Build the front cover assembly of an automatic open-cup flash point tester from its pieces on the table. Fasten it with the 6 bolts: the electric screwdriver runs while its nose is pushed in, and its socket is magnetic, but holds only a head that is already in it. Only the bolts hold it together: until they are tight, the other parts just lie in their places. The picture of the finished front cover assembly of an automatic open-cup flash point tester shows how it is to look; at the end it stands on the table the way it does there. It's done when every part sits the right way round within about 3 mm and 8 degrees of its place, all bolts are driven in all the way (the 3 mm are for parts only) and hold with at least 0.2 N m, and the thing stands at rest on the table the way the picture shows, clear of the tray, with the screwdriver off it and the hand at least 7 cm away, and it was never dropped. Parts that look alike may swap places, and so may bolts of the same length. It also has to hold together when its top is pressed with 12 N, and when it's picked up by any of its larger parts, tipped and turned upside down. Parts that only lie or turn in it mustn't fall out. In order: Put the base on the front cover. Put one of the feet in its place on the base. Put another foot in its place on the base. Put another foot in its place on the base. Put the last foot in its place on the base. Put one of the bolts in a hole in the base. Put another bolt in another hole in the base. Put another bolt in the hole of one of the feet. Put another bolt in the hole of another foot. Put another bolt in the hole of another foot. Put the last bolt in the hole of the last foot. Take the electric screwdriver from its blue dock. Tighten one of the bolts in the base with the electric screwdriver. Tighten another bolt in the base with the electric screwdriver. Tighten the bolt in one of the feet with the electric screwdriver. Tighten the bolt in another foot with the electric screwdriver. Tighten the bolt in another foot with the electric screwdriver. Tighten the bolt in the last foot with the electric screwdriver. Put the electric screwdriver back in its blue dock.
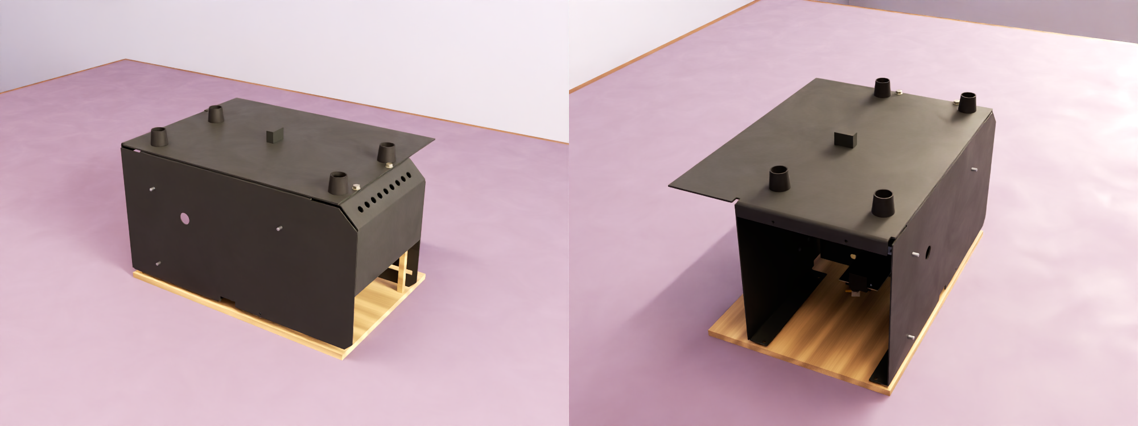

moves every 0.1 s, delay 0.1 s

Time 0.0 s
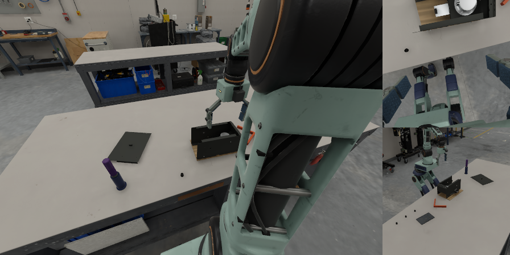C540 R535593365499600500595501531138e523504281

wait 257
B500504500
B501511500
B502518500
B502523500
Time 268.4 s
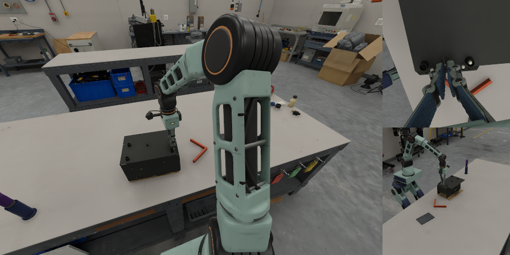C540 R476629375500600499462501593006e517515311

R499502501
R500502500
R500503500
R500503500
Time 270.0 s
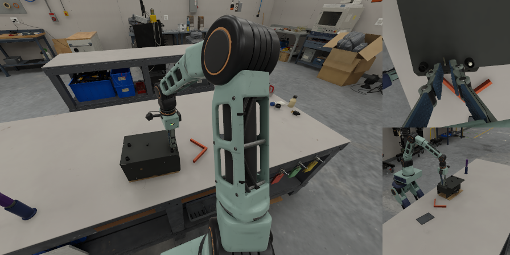C540 R476630375500600499462501592017e517515311

hold
R501497500
R501492499500500500507
R500492499
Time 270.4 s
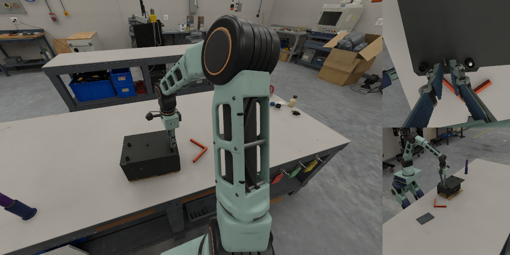C540 R476630375500600499461501592015e517515311

R500497500
hold
hold
hold
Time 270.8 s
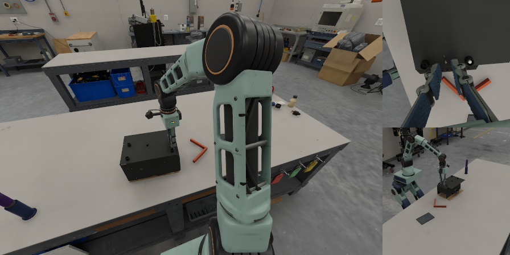C540 R476628375500600499461501592022e517515310

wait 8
R498499499499501501500
R492499498498501505500
R490499497496501510503
R492498497493501516500
R497497499491501521493
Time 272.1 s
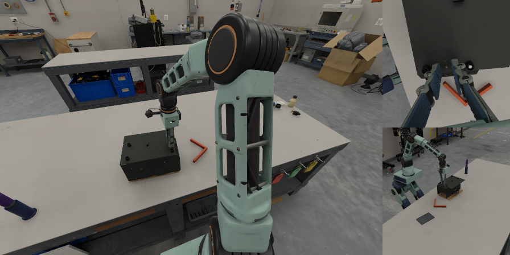C540 R474628374493600496463501593025e519515311

R502498501490500525500
R504498502489500527490
R504498502489500527500
R504498503489500527500
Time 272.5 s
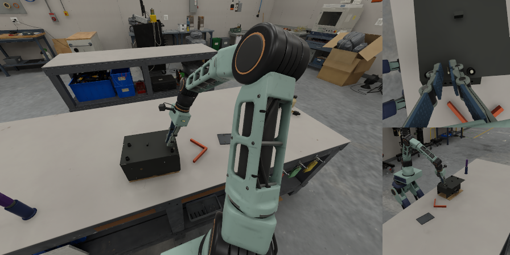C540 R474627374459590483463501593015e534520316

R504499502489500527500
R504501502489501527500
R503504501489500527500
R504505501489500527500
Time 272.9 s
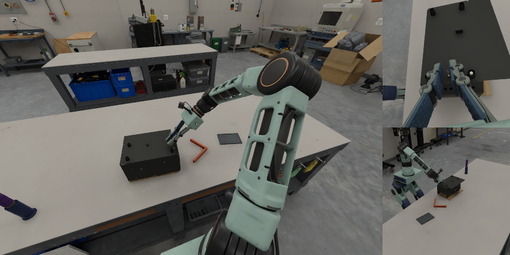C540 R475626375428563471463500593015e553534326

R504506502490500525500
R504506501491500523500
R503505501492500520500
R503504501493501516500
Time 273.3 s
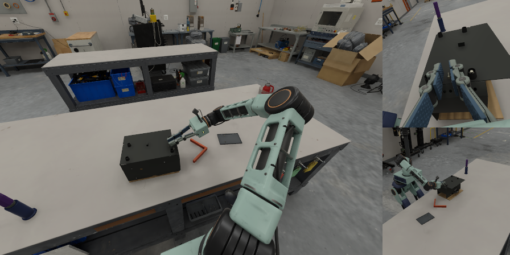C540 R477629375410524464462500593015e570563335

R502502501495501510500
R501502500497500506500
hold
hold
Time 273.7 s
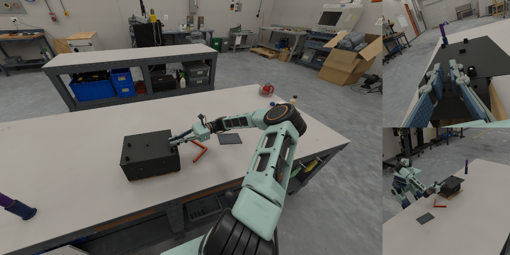C540 R478630376407509463463500593015e572570337

hold
hold
hold
R501501500
R501502499
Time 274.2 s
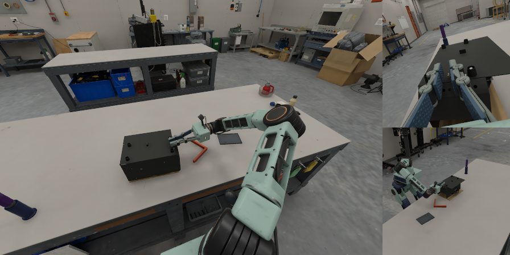C540 R478630376407508463463500593015e572571337

R501502499
R500503500
R500503500
R500503501
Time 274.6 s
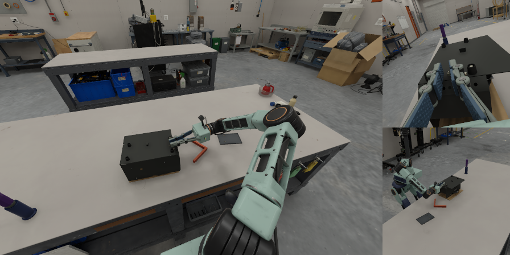C540 R478631375407508463463500593015e572571337

R500503500
R500503500
R499503500
R499503500
